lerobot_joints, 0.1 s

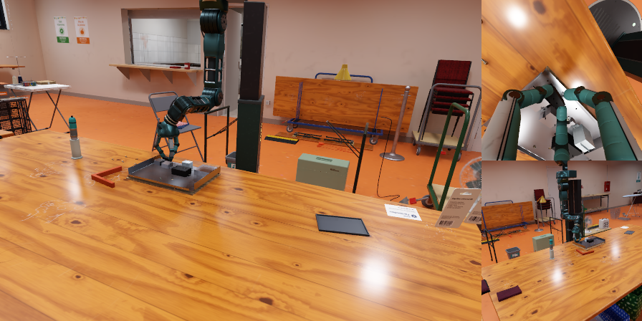R joints -75 -6 101 -38 -83 -108, 217 261 45, 0 0 -100, -100 -7 0, 26, tips 0 -25 152, 11 7 148, -23 13 152. Torso joints 753. Base. Camera -261 1491 494, 11 -94 -34, -99 -14 5
{"j1.pos": -75.4, "j2.pos": -5.7, "j3.pos": 101.4, "j4.pos": -37.8, "j5.pos": -82.7, "j6.pos": -107.9, "grip.pos": 18, "thumb_x.pos": 0.0, "thumb_y.pos": -25.1, "thumb_z.pos": 152.0, "index_x.pos": 11.3, "index_y.pos": 6.5, "index_z.pos": 148.0, "middle_x.pos": -22.7, "middle_y.pos": 13.1, "middle_z.pos": 152.0, "t1.pos": 753.0, "forward.pos": 0.0, "left.pos": 0.0, "turn_left.pos": 0.0}

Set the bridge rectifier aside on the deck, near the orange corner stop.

{"j1.pos": -75.5, "j2.pos": -5.6, "j3.pos": 102.1, "j4.pos": -37.8, "j5.pos": -83.3, "j6.pos": -108.3, "grip.pos": 8, "thumb_x.pos": 0.0, "thumb_y.pos": -17.4, "thumb_z.pos": 149.6, "index_x.pos": 11.4, "index_y.pos": 6.1, "index_z.pos": 148.0, "middle_x.pos": -9.8, "middle_y.pos": 9.2, "middle_z.pos": 147.1, "t1.pos": 753.0, "forward.pos": 0.0, "left.pos": 0.0, "turn_left.pos": 0.0}
